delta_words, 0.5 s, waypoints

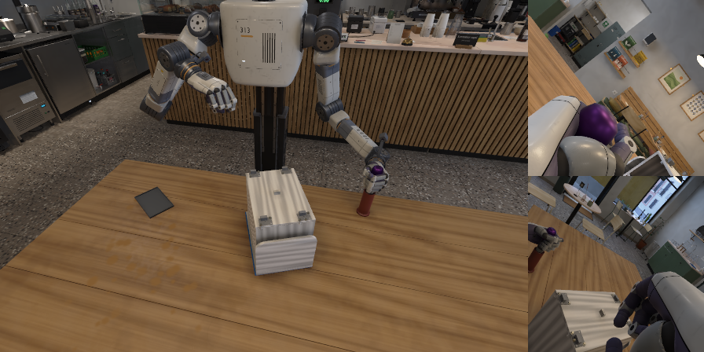R -116 346 743, 29 94 -19, 79 -34 -51, 4, tips 17 33 106, 18 61 108, 7 43 74, -10 40 66, -21 39 59. L 311 533 656, -89 -9 -46, -46 8 88, 0, tips 36 -65 102, 20 -36 71, 6 -35 70, -9 -32 63, -22 -31 60. Base. Camera 712, 0 62 79, 100 0 0

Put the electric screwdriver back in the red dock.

R right 1 near 1 tipaway 0 close 1t500500500i500500500m500500500l500500500 L right 1 down 2 away 7 tipaway 0t497495497i502493483m501490487r499490492l499491488 B500500500
